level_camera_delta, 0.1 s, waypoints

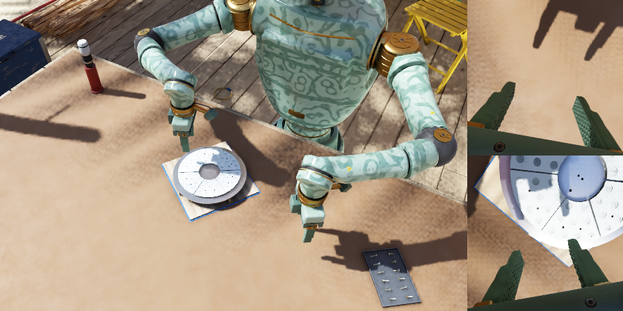R -136 882 846, 1 100 1, -13 1 -99, 56. L 180 900 565, -1 100 1, 7 1 -100, 73. Base. Camera 976, 0 75 66, 100 0 0

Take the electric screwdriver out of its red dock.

R414473538501534501500 L500500500499501499500 B500501500
